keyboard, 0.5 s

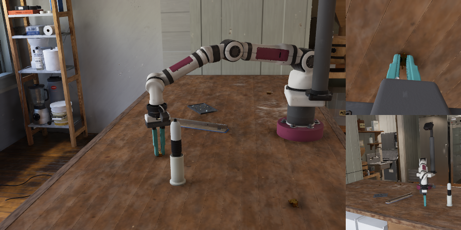R -67 500 1131, 0 100 0, 97 0 25, 11. Camera 516, -1 31 95, 100 4 0

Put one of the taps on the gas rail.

> a1 r14 x4
